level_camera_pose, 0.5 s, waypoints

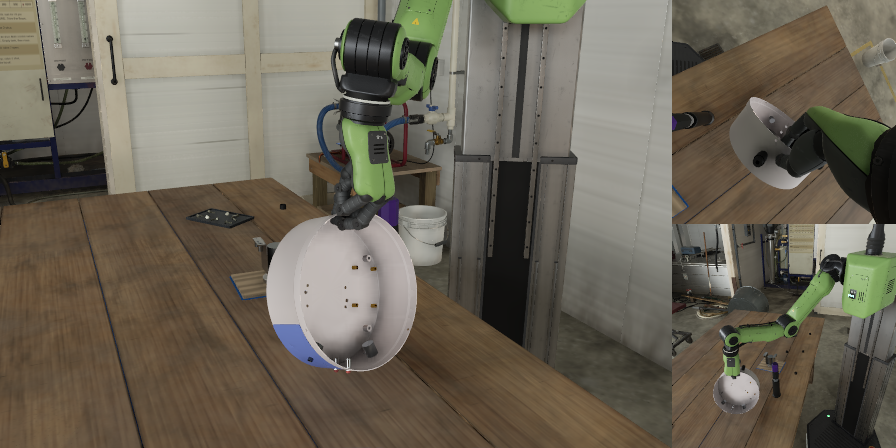R 3 258 855, -53 74 42, 48 67 -57, 0, tips 17 45 122, 23 53 124, 7 54 124, -10 43 56. Base. Camera 508, 0 31 95, 100 1 0
R501565464447574542548567443000t500500500i500500500m500500500r500500500 B500500500

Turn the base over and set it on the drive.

R481564475431564533549576457000t503519491i499489495m497481486
